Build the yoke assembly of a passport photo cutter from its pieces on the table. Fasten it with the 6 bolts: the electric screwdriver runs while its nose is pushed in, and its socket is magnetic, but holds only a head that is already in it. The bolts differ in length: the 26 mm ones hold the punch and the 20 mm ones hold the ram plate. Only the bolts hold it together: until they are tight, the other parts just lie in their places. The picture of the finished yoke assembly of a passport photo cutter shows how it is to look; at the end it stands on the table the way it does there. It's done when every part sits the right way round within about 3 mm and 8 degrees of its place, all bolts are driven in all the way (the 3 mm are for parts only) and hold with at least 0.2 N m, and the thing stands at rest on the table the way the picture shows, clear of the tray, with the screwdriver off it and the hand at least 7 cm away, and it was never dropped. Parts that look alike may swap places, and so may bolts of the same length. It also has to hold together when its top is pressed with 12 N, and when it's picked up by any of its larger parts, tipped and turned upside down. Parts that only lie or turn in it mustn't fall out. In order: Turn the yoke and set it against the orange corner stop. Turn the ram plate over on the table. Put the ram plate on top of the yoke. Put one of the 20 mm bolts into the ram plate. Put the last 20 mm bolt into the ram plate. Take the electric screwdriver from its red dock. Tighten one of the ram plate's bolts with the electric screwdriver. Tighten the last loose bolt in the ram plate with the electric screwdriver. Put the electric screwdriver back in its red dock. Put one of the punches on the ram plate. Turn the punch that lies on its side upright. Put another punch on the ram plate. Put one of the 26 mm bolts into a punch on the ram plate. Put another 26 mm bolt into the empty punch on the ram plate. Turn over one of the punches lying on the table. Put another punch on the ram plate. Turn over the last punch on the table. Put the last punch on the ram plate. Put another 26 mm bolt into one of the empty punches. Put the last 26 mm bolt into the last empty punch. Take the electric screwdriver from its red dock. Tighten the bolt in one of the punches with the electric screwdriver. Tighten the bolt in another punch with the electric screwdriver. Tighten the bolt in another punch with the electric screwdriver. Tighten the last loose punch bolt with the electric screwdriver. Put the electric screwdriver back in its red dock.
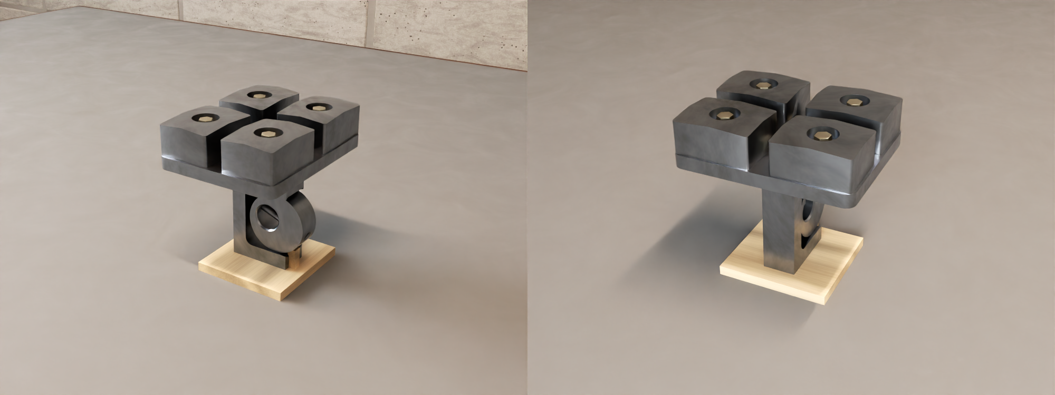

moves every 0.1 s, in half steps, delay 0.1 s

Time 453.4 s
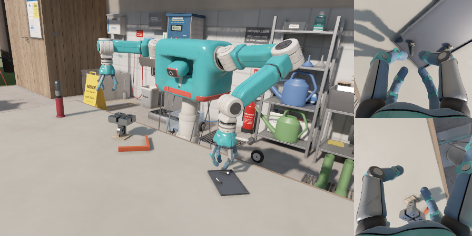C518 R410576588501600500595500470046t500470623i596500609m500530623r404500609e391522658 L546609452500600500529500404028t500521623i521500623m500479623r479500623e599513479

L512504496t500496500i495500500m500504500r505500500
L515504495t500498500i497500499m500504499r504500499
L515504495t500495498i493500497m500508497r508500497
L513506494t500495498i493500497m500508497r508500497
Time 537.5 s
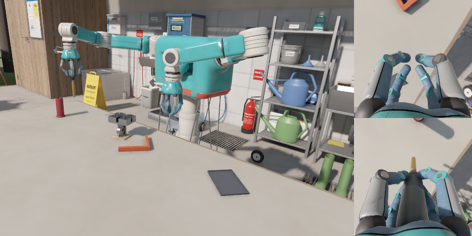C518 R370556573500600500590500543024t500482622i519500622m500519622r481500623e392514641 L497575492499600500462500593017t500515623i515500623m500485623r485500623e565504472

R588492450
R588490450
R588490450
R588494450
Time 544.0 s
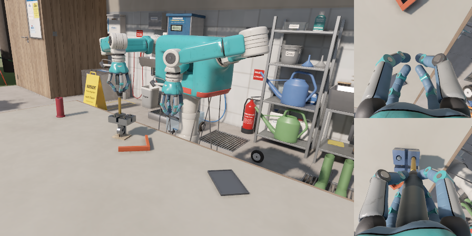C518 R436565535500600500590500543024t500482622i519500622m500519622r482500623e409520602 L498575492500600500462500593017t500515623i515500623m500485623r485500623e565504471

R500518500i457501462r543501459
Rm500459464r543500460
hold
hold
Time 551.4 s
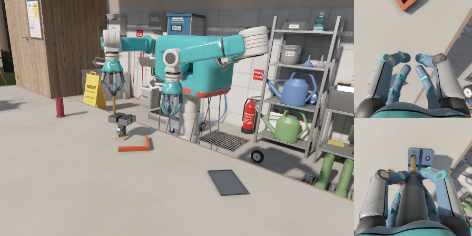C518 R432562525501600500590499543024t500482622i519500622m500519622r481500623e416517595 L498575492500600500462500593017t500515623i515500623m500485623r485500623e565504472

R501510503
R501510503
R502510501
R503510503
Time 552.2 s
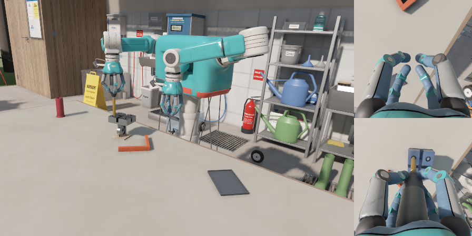C518 R432564525500600500590500543024t500482622i519500622m500519622r482500623e416518595 L498575492500600500462500593017t500515623i515500623m500485623r485500623e565504471

R501520503
R501522503
R499524502
hold
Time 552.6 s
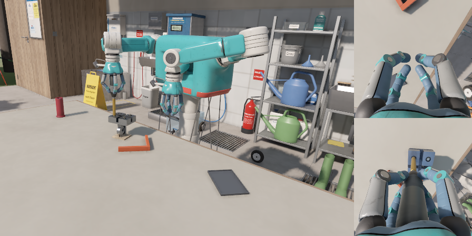C518 R432564525500600500590500543024t500482622i519500622m500519622r482500623e416519595 L498575492500600500462500593017t500515623i515500623m500485623r485500623e565504471

R501524503
hold
R502524501
hold
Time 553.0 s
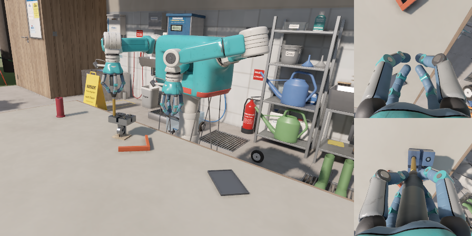C518 R432564525500600500590500543024t500482622i519500622m500519622r482500623e416519595 L498575492500600500462500593017t500515623i515500623m500485623r485500623e565504471

R499524502
hold
hold
R502518501
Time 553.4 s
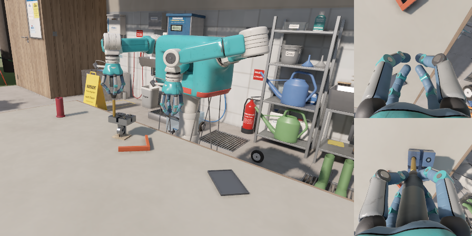C518 R432565525500600500590500543024t500482622i519500622m500519622r482500623e416519595 L498575492500600500462500593017t500515623i515500623m500485623r485500623e565504471

hold
hold
R502518501
hold
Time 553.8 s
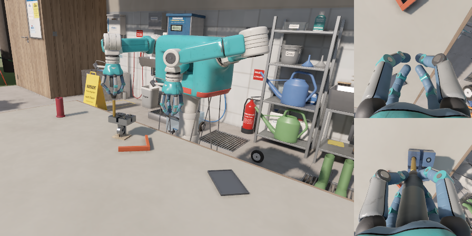C518 R432566525500600500590500543024t500482622i519500622m500519622r482500623e416519595 L498575492500600500462500593017t500515623i515500623m500485623r485500623e565504471

hold
R502518501
hold
R501518503
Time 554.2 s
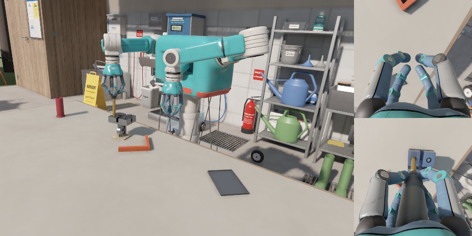C518 R432566525500600500590500543024t500482622i519500622m500519622r482500623e416520595 L498575492500600500462500593017t500515623i515500623m500485623r485500623e565504471

hold
R501518503
R502518501
R502518501
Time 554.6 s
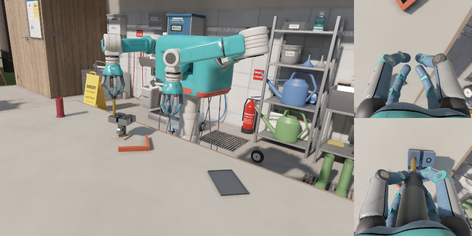C518 R432566525500600500590500543024t500482622i519500622m500519622r482500623e416520595 L498575492500600500462500593017t500515623i515500623m500485623r485500623e565504471

hold
hold
hold
hold
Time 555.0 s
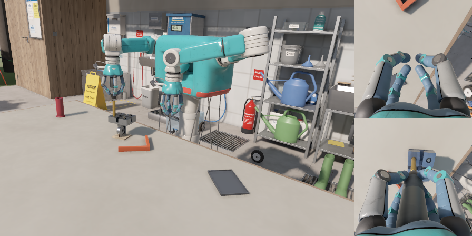C518 R432566525500600500590500544024t500482622i519500622m500519622r482500623e416520595 L498575492500600500462500593017t500515623i515500623m500485623r485500623e565504471

hold
hold
R502502501
R502484501
R507466498
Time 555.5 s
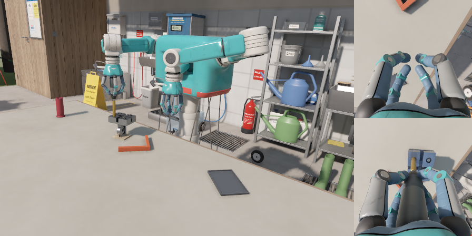C518 R432566525500600500590500543024t500482622i519500622m500519622r482500623e416520595 L498576492500600500462500593017t500515623i515500623m500485623r485500623e565504471

R517454496
R538460489
R555482480
R554498478e532492474
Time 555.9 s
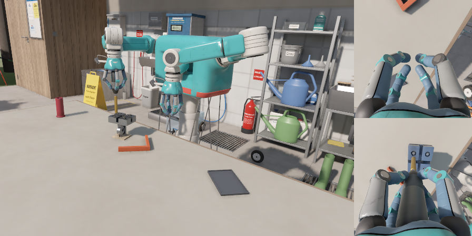C518 R436559524501600500590499543024t500482622i519500622m500519622r481500623e418516593 L498575492500600500462500593017t500515623i515500623m500485623r485500623e565504472

R541500482
R523498492
hold
hold
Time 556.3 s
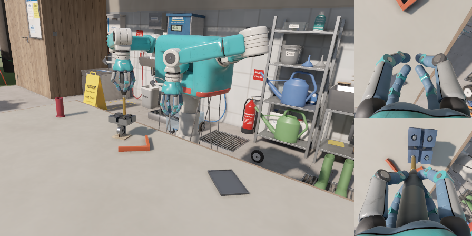C518 R444560520501600501590499543024t500482622i519500622m500519622r481500623e424515588 L498575492500600500462500593017t500515623i515500623m500485623r485500623e565503471

hold
R502496501
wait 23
R502498501
R504502501
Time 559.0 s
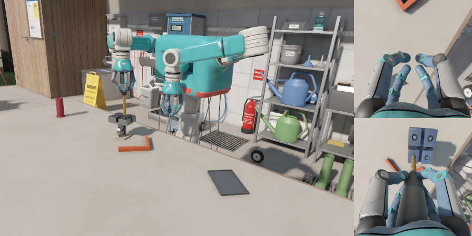C518 R444560520501600500590499543024t500482622i519500622m500519622r481500623e424515588 L498575492500600500462500593017t500515623i515500623m500485623r485500623e565503471

R504506501
R502506501
R502506501
R502506501
